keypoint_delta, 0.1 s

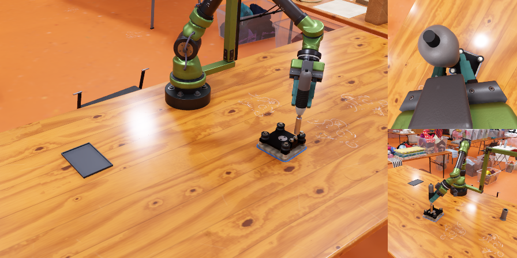R 323 646 1151, -17 77 -62, -96 0 27, 33. Camera 815, 1 54 84, 100 -1 0

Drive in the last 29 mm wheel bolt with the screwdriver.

R508493507467499509531499491
